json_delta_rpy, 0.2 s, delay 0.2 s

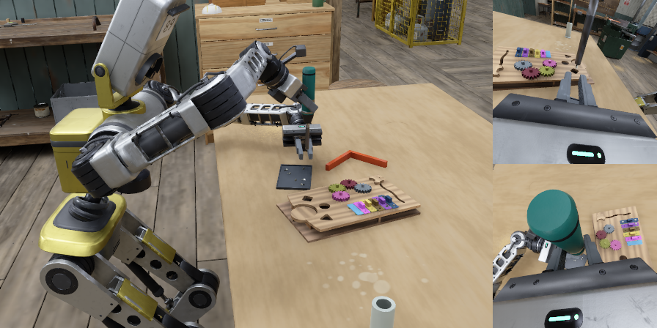R 485 129 248, 61 38 -70, 49 -87 -4, 33. L 480 151 95, 9 -98 -18, -100 -9 0, 15. Base. Camera 447 -1137 691, -9 90 -43, 100 8 -4

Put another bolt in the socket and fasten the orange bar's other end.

{"right": {"position": {"x": 23.0, "y": -16.5, "z": 0.8}, "rotation": {"roll": 0.1, "pitch": 0.2, "yaw": -1.2}, "grip": 0.01}, "left": {"position": {"x": -2.1, "y": 2.8, "z": -4.1}, "rotation": {"roll": 8.2, "pitch": 0.7, "yaw": 0.1}}}
